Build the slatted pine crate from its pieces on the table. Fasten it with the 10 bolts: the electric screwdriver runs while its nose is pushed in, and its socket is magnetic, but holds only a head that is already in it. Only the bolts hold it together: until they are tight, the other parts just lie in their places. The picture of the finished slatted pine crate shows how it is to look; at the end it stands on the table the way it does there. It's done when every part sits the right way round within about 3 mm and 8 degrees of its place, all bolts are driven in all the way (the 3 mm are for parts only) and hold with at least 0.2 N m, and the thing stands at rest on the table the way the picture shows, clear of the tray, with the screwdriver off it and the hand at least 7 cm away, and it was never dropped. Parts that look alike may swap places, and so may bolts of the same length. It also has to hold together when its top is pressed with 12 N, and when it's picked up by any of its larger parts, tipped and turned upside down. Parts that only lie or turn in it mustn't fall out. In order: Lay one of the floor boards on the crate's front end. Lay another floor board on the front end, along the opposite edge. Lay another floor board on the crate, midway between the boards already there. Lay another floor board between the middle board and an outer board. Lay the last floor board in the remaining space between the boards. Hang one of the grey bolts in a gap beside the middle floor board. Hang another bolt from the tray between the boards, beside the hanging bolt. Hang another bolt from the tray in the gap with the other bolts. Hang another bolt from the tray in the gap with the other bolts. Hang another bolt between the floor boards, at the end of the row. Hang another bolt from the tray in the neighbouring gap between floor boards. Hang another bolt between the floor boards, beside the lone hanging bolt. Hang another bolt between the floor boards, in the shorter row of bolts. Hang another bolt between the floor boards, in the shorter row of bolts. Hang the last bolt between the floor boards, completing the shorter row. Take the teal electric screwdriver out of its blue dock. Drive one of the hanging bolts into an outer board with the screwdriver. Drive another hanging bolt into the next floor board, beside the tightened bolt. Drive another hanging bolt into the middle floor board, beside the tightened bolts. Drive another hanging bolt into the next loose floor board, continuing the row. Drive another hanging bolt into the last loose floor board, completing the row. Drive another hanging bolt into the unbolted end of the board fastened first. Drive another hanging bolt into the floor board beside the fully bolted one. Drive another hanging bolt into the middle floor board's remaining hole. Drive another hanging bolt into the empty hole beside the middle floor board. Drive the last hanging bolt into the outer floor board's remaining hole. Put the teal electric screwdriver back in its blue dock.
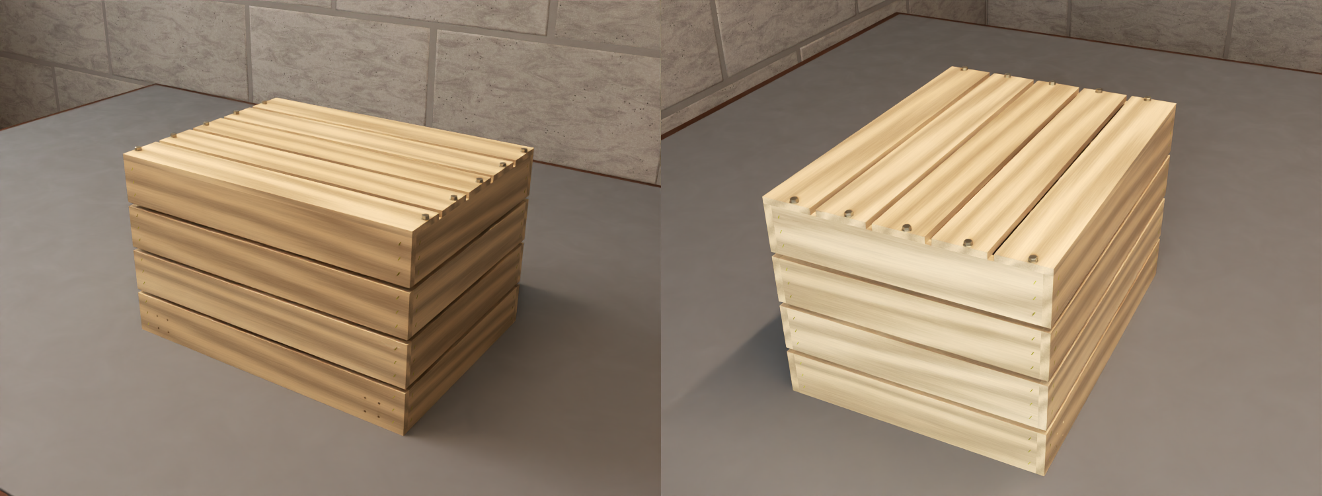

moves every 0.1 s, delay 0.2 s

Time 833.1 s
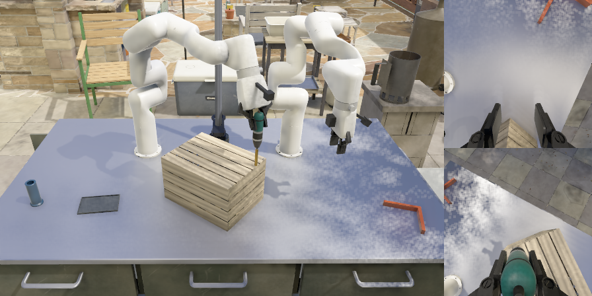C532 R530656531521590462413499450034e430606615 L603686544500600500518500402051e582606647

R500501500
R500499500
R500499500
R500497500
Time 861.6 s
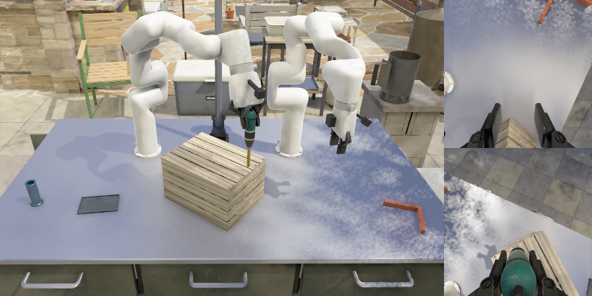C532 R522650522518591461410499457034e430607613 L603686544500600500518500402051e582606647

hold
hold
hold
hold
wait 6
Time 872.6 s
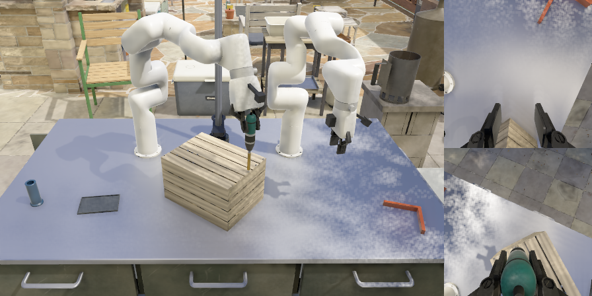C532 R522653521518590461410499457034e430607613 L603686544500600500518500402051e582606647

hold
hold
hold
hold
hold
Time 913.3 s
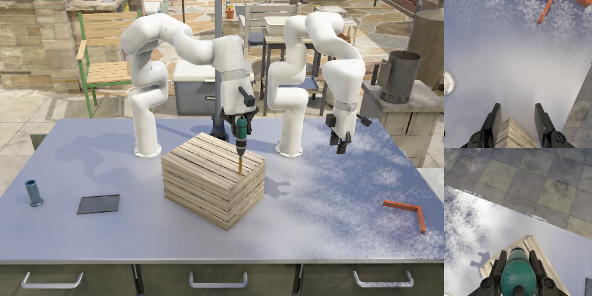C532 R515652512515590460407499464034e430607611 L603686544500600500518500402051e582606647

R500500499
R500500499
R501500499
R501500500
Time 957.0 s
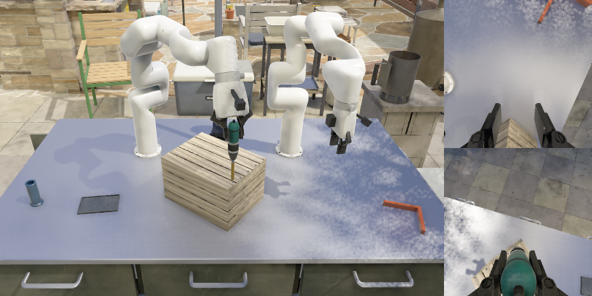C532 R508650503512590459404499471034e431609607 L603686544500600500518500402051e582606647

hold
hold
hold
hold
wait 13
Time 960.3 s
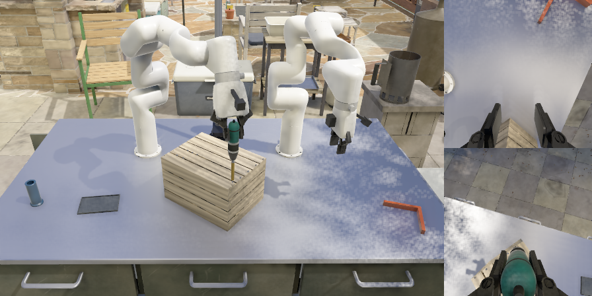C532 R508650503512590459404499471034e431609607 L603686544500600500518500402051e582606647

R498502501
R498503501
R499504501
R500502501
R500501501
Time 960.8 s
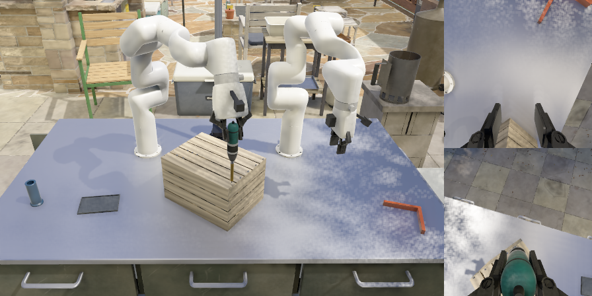C532 R507651503511590459404499471034e430608608 L603686544500600500518500402051e582606647

R500500500
R500501499
hold
hold
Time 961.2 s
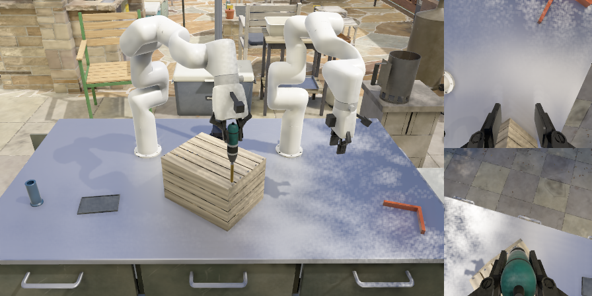C532 R507652503512590459404499471034e430608608 L603686544500600500518500402051e582606647

R500501500
R500501501
R499501501
R498502499
R499502498
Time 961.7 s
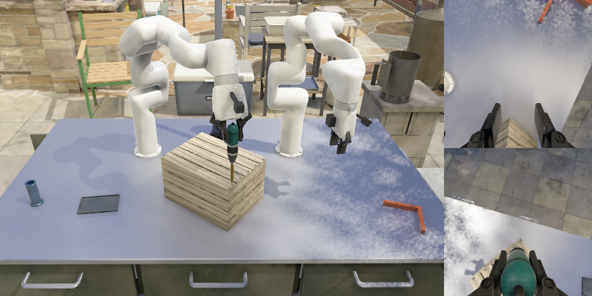C532 R507652503512590459404499471034e430608608 L603686544500600500518500402051e582606647

hold
R501503499
R501504500
R500504500
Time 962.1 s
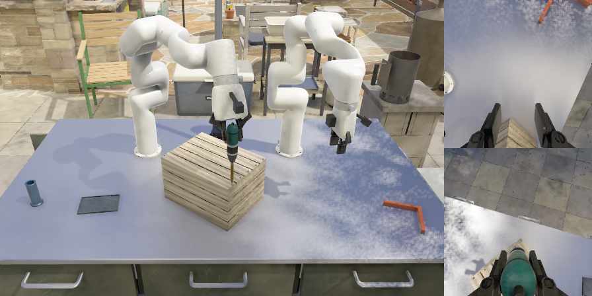C532 R507652503512590459404500471034e430608608 L603686544500600500518500402051e582606647

hold
hold
hold
hold
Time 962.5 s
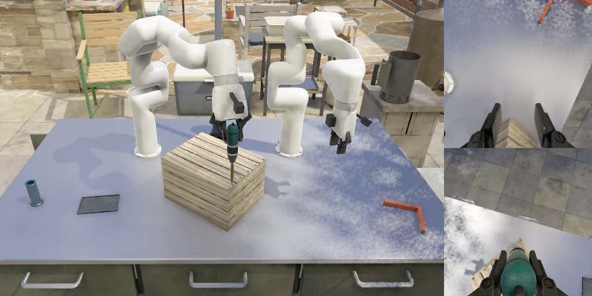C532 R507652503512590459404499471034e430608608 L603686544500600500518500402051e582606647

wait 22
R500502499
R500499499
R500498499
R500499499
R500500499
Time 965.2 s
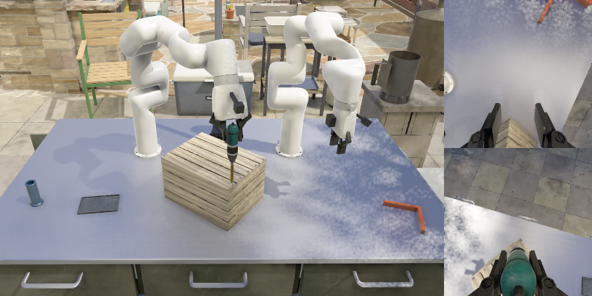C532 R507652503512591459404499471034e430608608 L603686544500600500518500402051e582606647

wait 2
R501501500
hold
R500501501
R499501501
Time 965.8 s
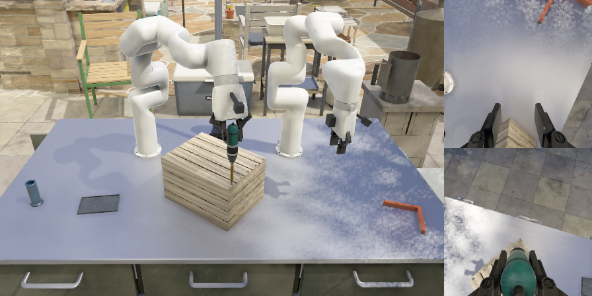C532 R507652502511590459404499471034e430609607 L603686544500600500518500402051e582606647

hold
R499501500
hold
R500502499
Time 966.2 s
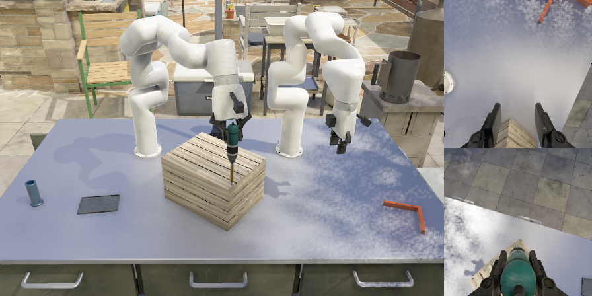C532 R507652503512590458404499471034e430608608 L603686544500600500518500402051e582606647

hold
R500503499500500500500
hold
hold
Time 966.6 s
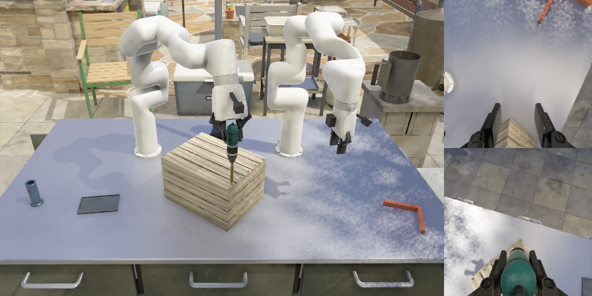C532 R507652503512590459404499471034e430608608 L603686544500600500518500402051e582606647

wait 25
R501500500
R501497500
R501495500
R501492500
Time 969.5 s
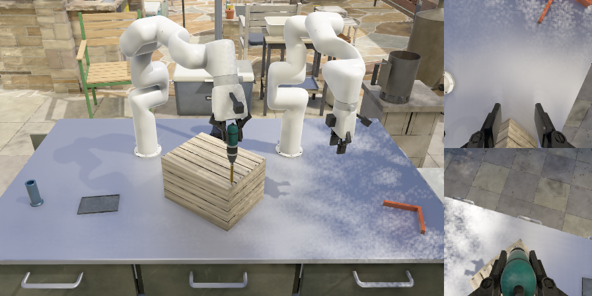C532 R507652502512590459404499471034e430608608 L603686544500600500518500402051e582606647

R501491500
hold
hold
hold
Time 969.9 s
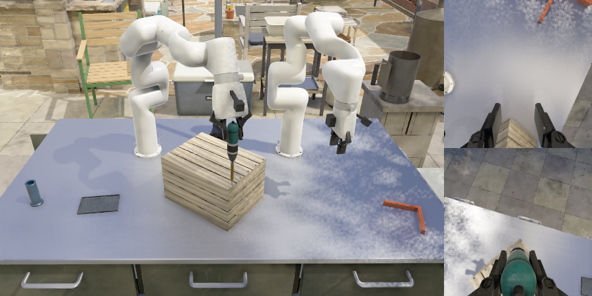C532 R507650502512590459404499471034e430609607 L603686544500600500518500402051e582606647

hold
hold
hold
hold
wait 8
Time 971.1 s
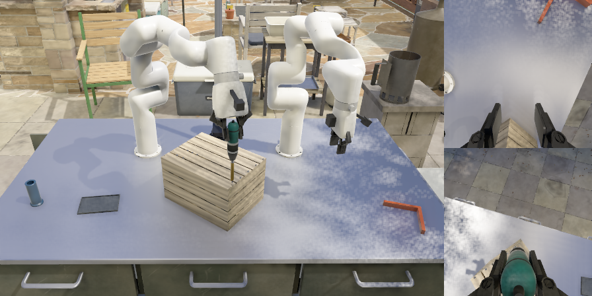C532 R507650502512590459404499471034e430609607 L603686544500600500518500402051e582606647

hold
hold
hold
hold
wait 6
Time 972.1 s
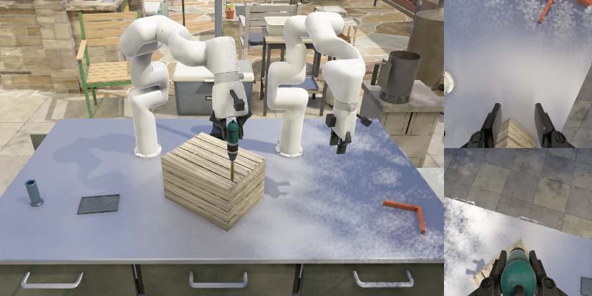C532 R507650502512590459404499471034e430609607 L603686544500600500518500402051e582606647

hold
hold
hold
hold
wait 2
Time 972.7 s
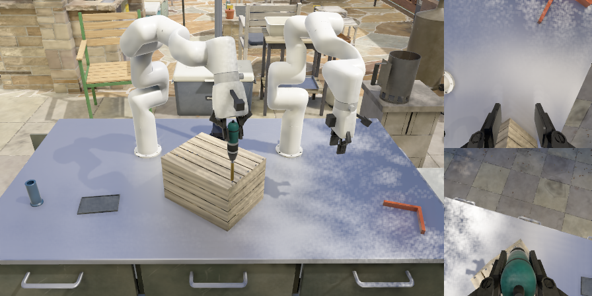C532 R507650502512590459404499471034e430609607 L603686544500600500518500402051e582606647

hold
hold
hold
hold
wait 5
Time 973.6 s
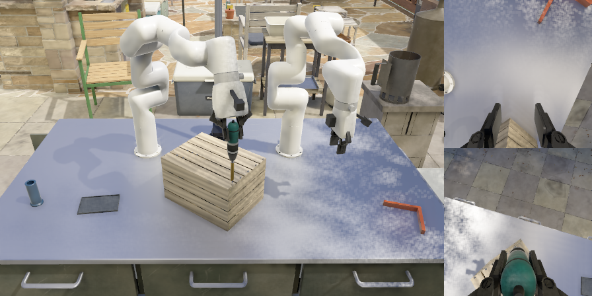C532 R507650502512590459404499471034e430609607 L603686544500600500518500402051e582606647

hold
hold
hold
hold
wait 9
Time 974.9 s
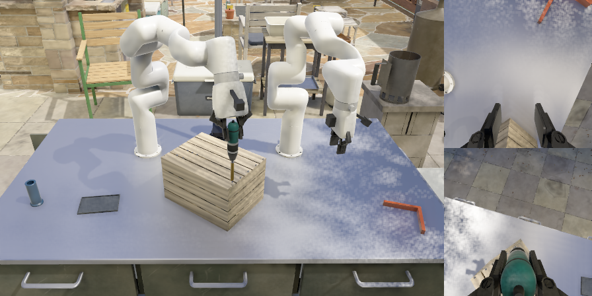C532 R507650502512590459404499471034e430609607 L603686544500600500518500402051e582606647

hold
hold
hold
hold
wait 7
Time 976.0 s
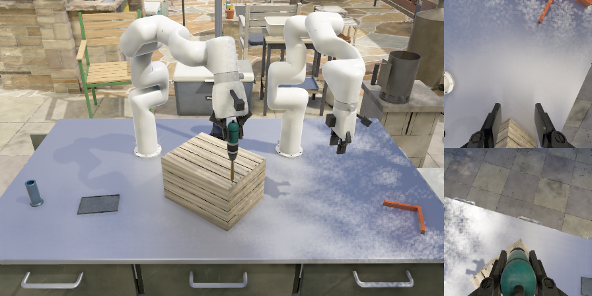C532 R507650502512590459404499471034e430609607 L603686544500600500518500402051e582606647

hold
hold
hold
hold
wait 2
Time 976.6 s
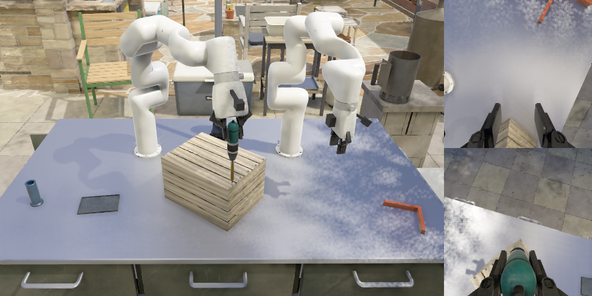C532 R507650502512590459404499471034e430609607 L603686544500600500518500402051e582606647

hold
hold
hold
hold
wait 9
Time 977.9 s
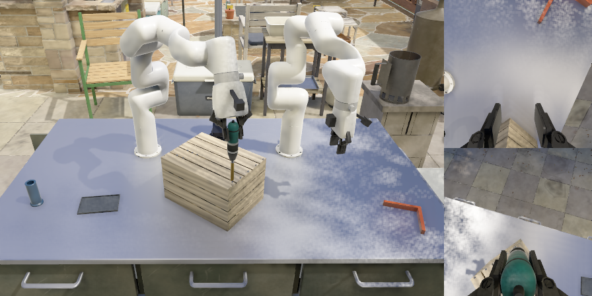C532 R507650502512590459404499471034e430609607 L603686544500600500518500402051e582606647

hold
hold
hold
hold
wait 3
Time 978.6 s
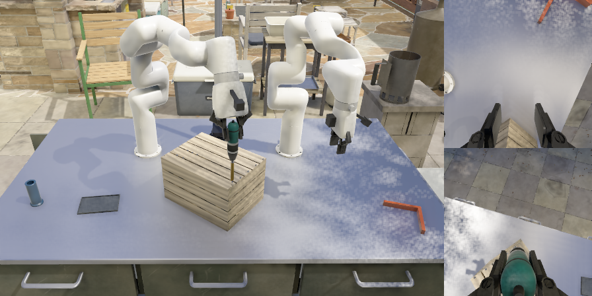C532 R507650502512590459404499471034e430609607 L603686544500600500518500402051e582606647

R500500500
R500502501
R500503501
R500503500
R500501499
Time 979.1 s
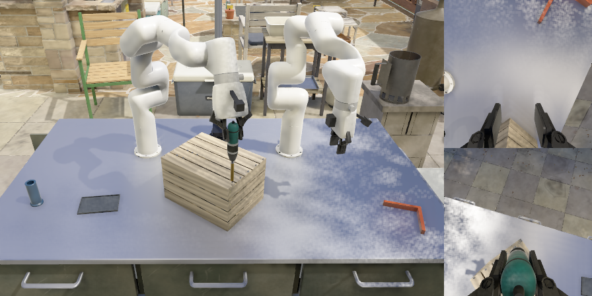C532 R507651503512590459404499471034e430608607 L603686544500600500518500402051e582606647

R500501500
R500501500
hold
hold
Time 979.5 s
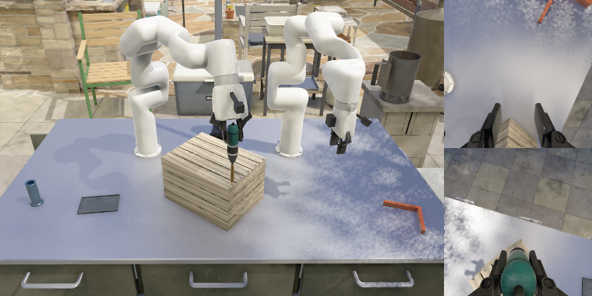C532 R507652502512590459404499471034e430608607 L603686544500600500518500402051e582606647

R500500501
hold
R500499502
R499498501
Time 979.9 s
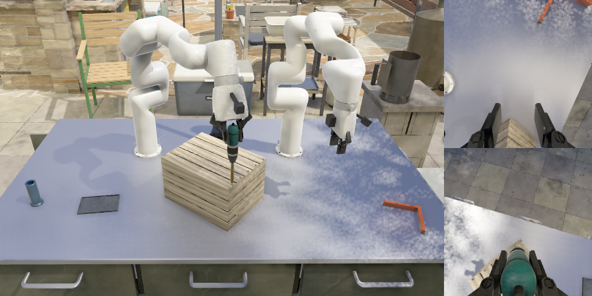C532 R507652503512590459404499471034e430608608 L603686544500600500518500402051e582606647

hold
R499499499
hold
R500500500
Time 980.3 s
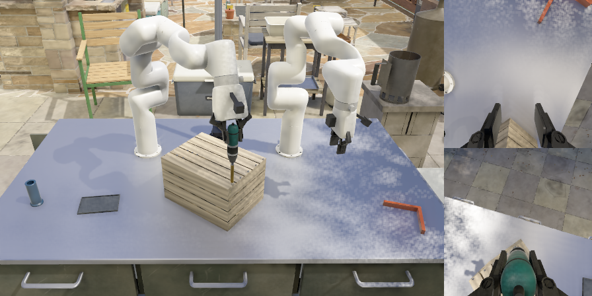C532 R507652503512590458404499471034e430608608 L603686544500600500518500402051e582606647

R500501500
hold
hold
hold
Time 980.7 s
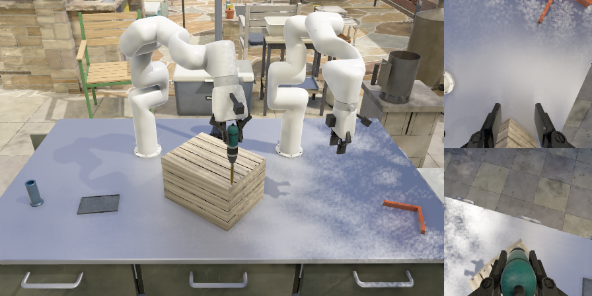C532 R507653503512590459404499471034e430608608 L603686544500600500518500402051e582606647

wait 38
R500501500
R500503500
R500505500
R500505500
R500507500
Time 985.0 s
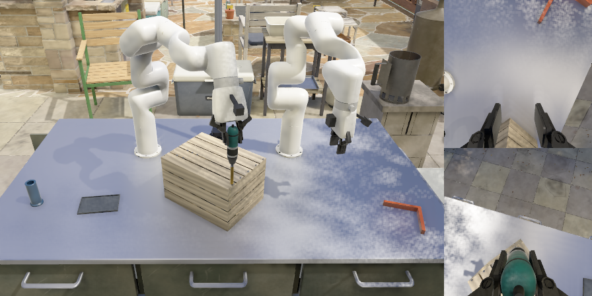C532 R507654503512590459404499471034e430608608 L603686544500600500518500402051e582606647

R499510500
R499510500
hold
R500509500
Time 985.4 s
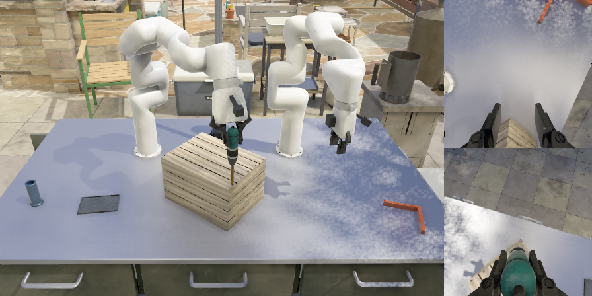C532 R507654503512590458404499471034e430608608 L603686544500600500518500402051e582606647

hold
hold
hold
hold
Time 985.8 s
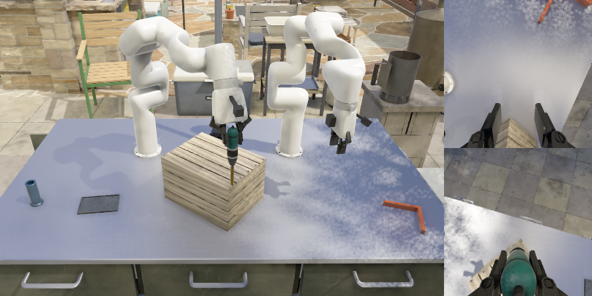C532 R507655503512590458404499471034e430608608 L603686544500600500518500402051e582606647

R499509500
hold
hold
hold
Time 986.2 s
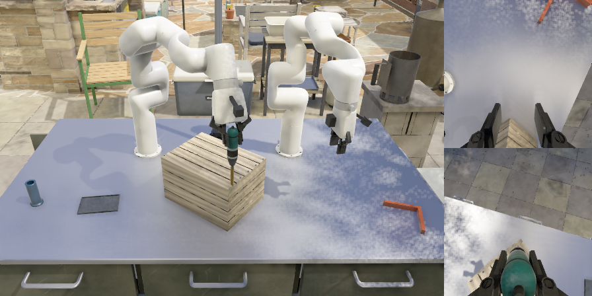C532 R507655503512590458404499471034e430608608 L603686544500600500518500402051e582606647

hold
R500508499
hold
hold
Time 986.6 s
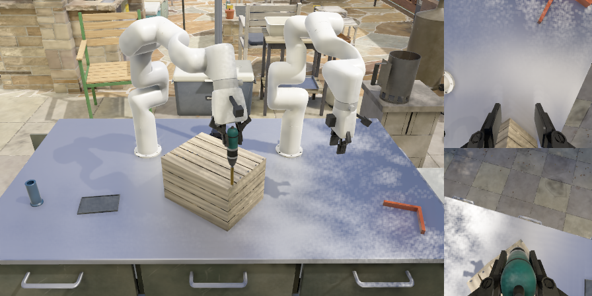C532 R507655503512590458404500471034e429608608 L603686544500600500518500402051e582606647

hold
hold
R500508500
hold
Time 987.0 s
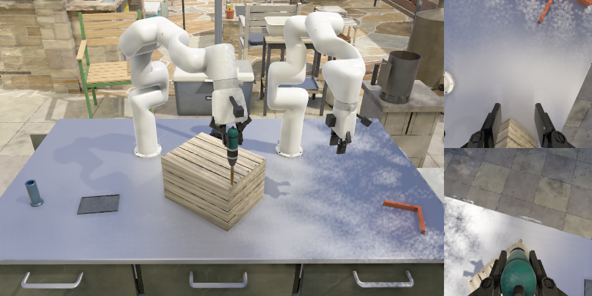C532 R507655503512590459404499471034e430608608 L603686544500600500518500402051e582606647

hold
hold
hold
R501508500
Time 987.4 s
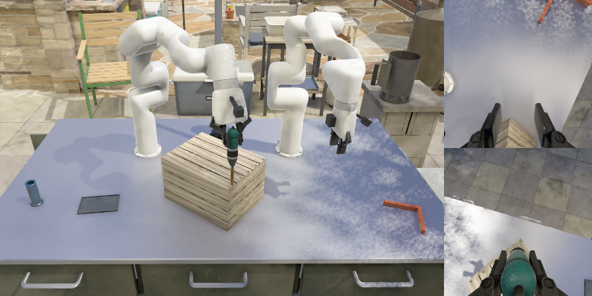C532 R507655503512590458404499471034e430608608 L603686544500600500518500402051e582606647

hold
hold
R500508501
hold
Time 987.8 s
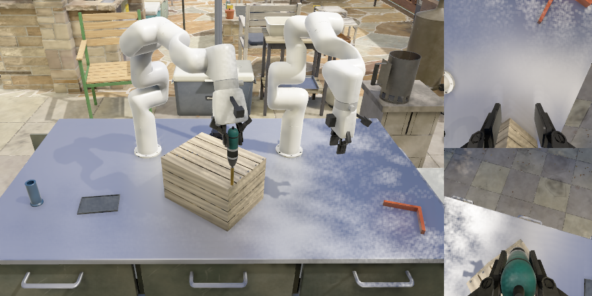C532 R507655503512590458404499471034e430608608 L603686544500600500518500402051e582606647

hold
hold
hold
R500508500
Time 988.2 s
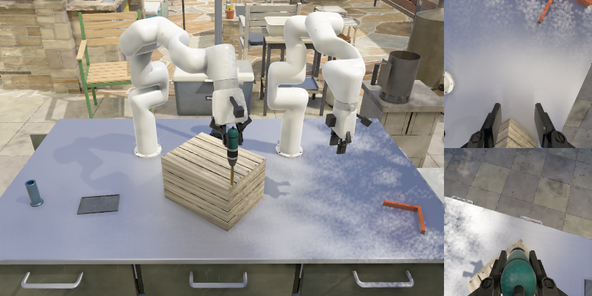C532 R507655503512590458404499471034e430608608 L603686544500600500518500402051e582606647

hold
hold
hold
R500508500
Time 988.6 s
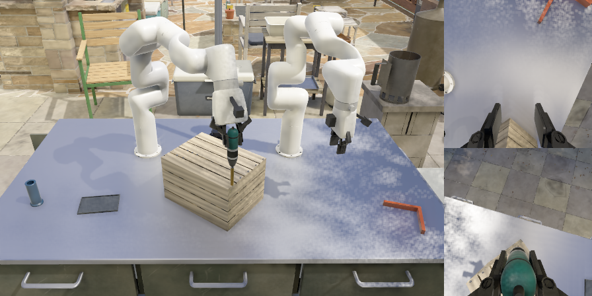C532 R507656503512590458404499471034e430608608 L603686544500600500518500402051e582606647

hold
hold
R500508500
hold
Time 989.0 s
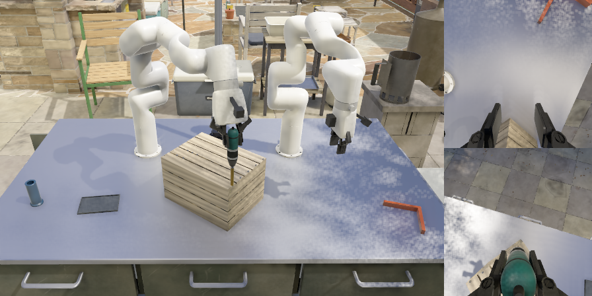C532 R507656503512590458405499470034e430608608 L603686544500600500518500402051e582606647

R500509500
hold
R500509500
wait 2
R500505500
R501501500
R501499500
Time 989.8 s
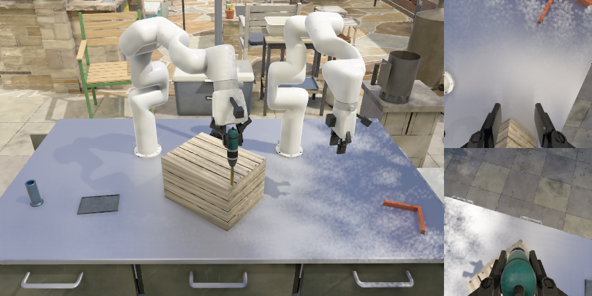C532 R507656503512590458404499471034e430608608 L603686544500600500518500402051e582606647

R500499500
R500498501
R500496501
R500495501
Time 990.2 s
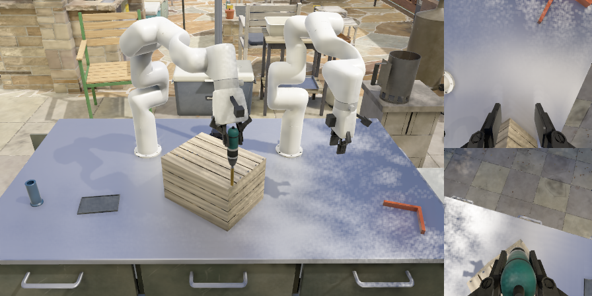C532 R508655503512590458404499471034e430608608 L603686544500600500518500402051e582606647

R500493500
R500491500
R500490501
R500488501
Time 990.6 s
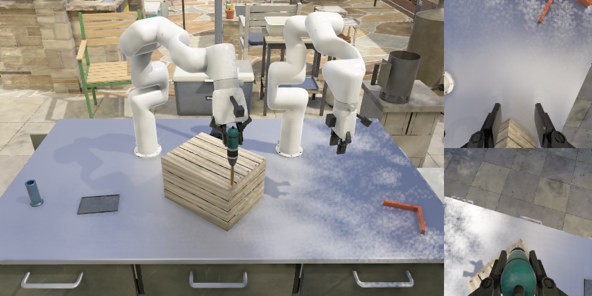C532 R507655503512590458404499471034e430608608 L603686544500600500518500402051e582606647

R500485500
R494480507
R485483518
R477485528
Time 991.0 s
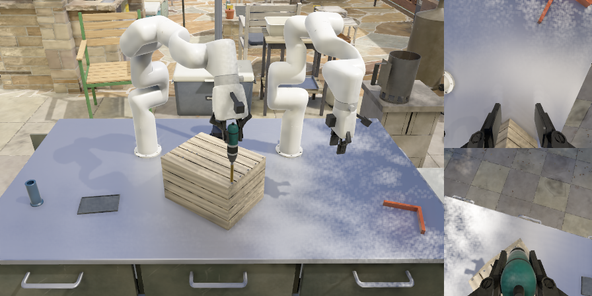C532 R507650503512590459404499471034e430608608 L603686544500600500518500402051e582606647

R472486535
R470491539
R468496540
R469498538
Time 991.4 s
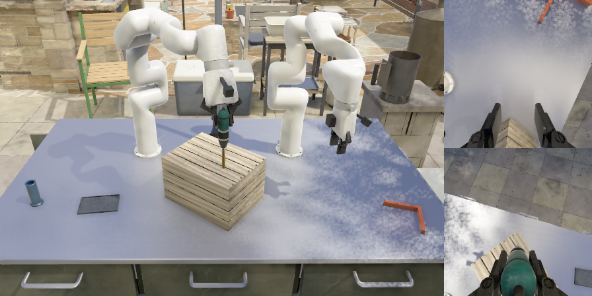C532 R499643514512590458404499471034e421604619 L603686544500600500518500402051e582606647

R470498537e470502533
R470499538
R470501539
R469504540
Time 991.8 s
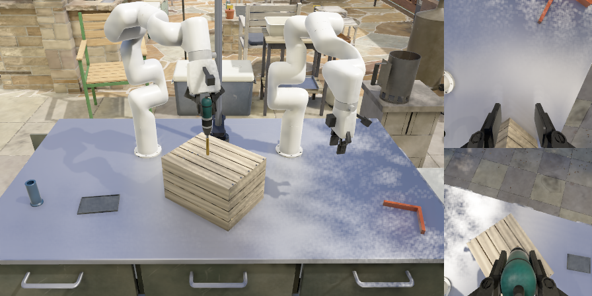C532 R485642531512590458404499471034e408604636 L603686544500600500518500402051e582606647

R470506539
R474510534
R482513525501501500500
R491512513
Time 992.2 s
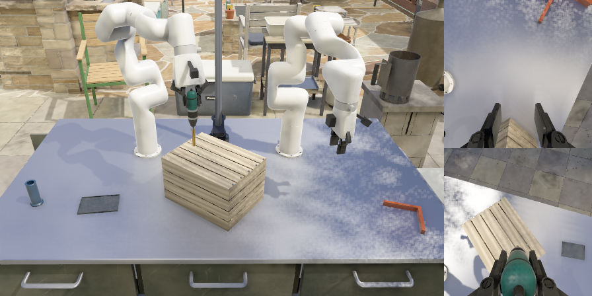C532 R472644548512590458404499471034e395609652 L603686544500600500518500402051e582606647

R497506505
R500501501
R500500500
hold
